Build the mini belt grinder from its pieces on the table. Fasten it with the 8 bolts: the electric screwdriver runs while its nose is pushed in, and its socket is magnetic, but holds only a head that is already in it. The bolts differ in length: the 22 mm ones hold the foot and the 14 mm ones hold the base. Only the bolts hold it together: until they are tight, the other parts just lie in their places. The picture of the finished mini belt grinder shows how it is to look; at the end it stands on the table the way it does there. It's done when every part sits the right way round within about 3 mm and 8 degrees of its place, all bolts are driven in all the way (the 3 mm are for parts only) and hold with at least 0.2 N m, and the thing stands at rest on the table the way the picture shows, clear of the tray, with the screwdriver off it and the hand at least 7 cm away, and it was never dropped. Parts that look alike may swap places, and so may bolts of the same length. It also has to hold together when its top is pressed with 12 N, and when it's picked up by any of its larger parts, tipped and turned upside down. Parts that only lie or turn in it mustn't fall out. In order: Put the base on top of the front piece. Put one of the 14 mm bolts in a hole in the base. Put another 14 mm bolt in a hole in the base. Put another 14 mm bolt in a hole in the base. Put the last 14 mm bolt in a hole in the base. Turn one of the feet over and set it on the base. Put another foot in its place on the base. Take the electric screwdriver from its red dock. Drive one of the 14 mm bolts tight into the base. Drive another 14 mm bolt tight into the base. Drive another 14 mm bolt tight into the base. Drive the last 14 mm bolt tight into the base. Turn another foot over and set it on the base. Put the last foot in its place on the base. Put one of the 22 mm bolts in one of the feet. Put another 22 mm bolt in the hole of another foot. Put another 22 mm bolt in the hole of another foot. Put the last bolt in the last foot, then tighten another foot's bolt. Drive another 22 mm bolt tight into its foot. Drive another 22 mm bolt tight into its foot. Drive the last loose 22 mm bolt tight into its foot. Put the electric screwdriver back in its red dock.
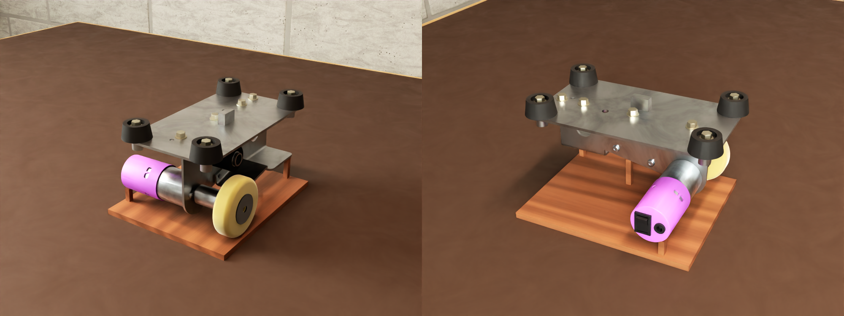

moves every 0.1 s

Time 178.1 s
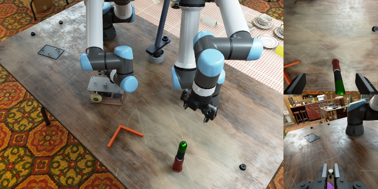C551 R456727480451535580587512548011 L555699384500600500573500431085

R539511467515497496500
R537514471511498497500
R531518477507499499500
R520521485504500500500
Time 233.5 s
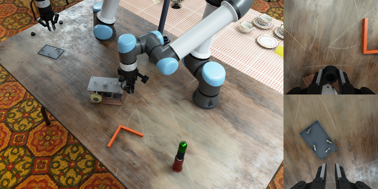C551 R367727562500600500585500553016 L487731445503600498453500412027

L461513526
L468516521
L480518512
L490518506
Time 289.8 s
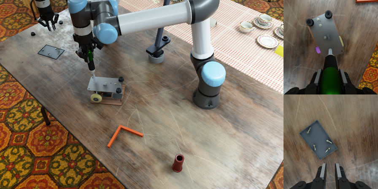C551 R367727562501600500585500553016 L439702469500600500453500412031

hold
hold
hold
L500505500
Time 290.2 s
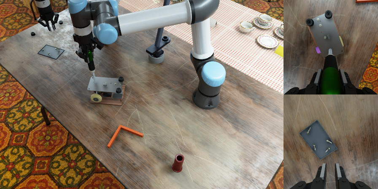C551 R367727562501600500585500553016 L439702469500600500453500412031

hold
hold
hold
L499505500
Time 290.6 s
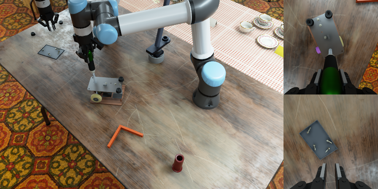C551 R367727562501600500585500553016 L439702469500600501454500411031

hold
hold
hold
hold
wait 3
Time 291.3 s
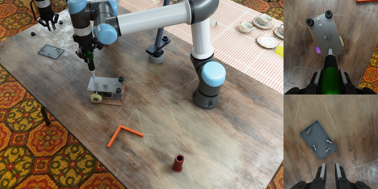C551 R367727562501600500585500553016 L439702469500600501453501412031

hold
hold
hold
hold
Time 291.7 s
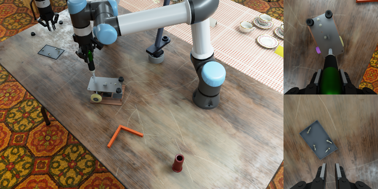C551 R367727562501600500585500553016 L439702469500600501453501412031

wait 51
R499499504 L501500500
R498498511500500500503 L501494500
R497496521499502501500 L503485498
R495495531497504501507 L505474496
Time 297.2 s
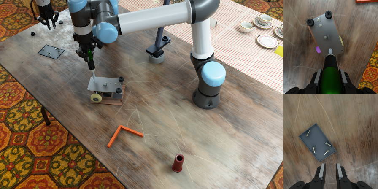C551 R366726567500600499585501552019 L440700469499600501453500412031

R494494541494507501500 L515468490
R493495548491511501503 L526472482
R491496552488514501500 L535476475
R491499552487514501503 L539483473
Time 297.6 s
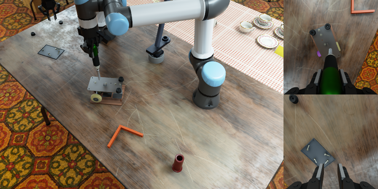C551 R363724587497599485592509537026 L450688462499600501453500412031

R491502553487515500500 L541489471
R492505553487515499506 L542492471
R492509553486515498500 L543494470
R492513551486515497503 L543495471
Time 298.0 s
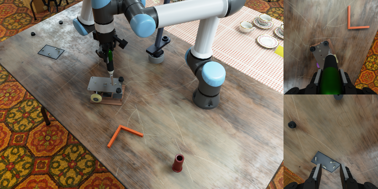C551 R360725610492593465598514513035 L468684449499600501453500412031

R492519549486514496500 L543497471
R492525546486514496503 L542498470
R493532541486513496500 L542499470
R493538535486512496504 L542500471
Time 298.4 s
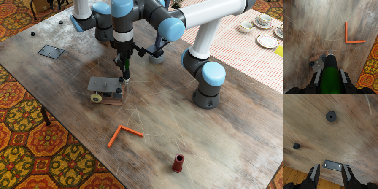C551 R356736630487584447599508489041 L487684435499600501453500412031

R495543527489510496500 L542501470
R497544518493507497500 L542502470499500498500
R499539510496505498500 L542502470
R499531504 L543502470
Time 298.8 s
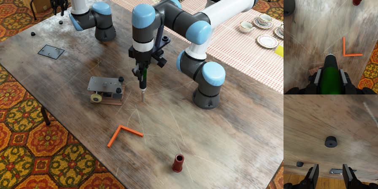C551 R355754639485576437597500477045 L506685422499600501453500412031

R499521500 L543503469
R500513499501500500500 L542503469
R500507500 L543504470
R500503500 L542504471
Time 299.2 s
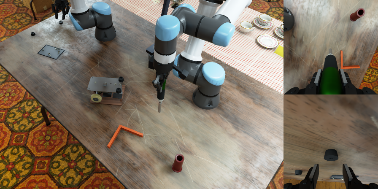C551 R355761640484576437597500476045 L524687408499600501453500412031

L538504474
R500500499 L534503477
L525503483
L516502488
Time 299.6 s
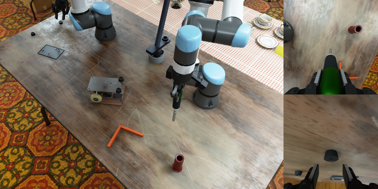C551 R355761640484576437597500476045 L539689399499600501453500412031

L508500493
L503499498
hold
L500499500
